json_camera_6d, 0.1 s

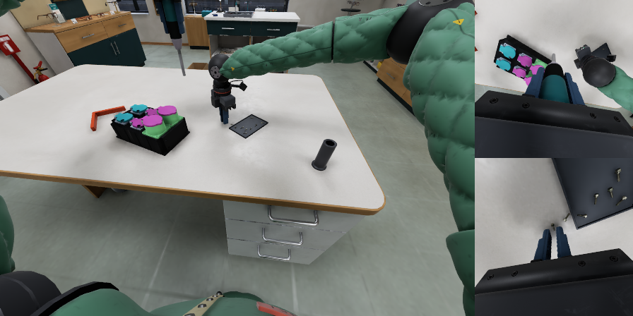R -56 -164 749, 0 70 72, 57 59 -57, 11. L -196 -404 543, 0 69 72, 99 7 -8, 36. Base. Camera 444, 0 -70 -72
{"right": {"position": [-0.056, -0.164, 0.749], "rotation": [0.824, -0.407, 0.394, 0.567, 0.591, -0.574], "gripper": 0.011}, "left": {"position": [-0.196, -0.404, 0.543], "rotation": [0.104, -0.717, 0.689, 0.995, 0.072, -0.076], "gripper": 0.036}, "base": [0.000, 0.000, 0.000]}

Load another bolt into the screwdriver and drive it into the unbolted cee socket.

{"right": {"position": [-0.054, -0.160, 0.752], "rotation": [0.824, -0.407, 0.394, 0.567, 0.591, -0.574], "gripper": 0.011}, "left": {"position": [-0.196, -0.404, 0.542], "rotation": [0.104, -0.717, 0.689, 0.995, 0.072, -0.075], "gripper": 0.030}, "base": [0.000, 0.000, 0.000]}
